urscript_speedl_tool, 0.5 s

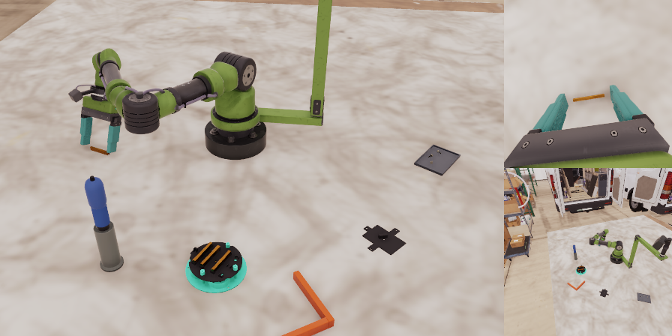R -415 760 1156, -17 91 -37, -90 0 44, 78. Camera 787, 0 59 81, 100 0 0

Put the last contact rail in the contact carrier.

speedl(in_tool([0.003, 0.001, 0.011, 0.00, -0.74, 0.00]), a=5)
rq_move(42)
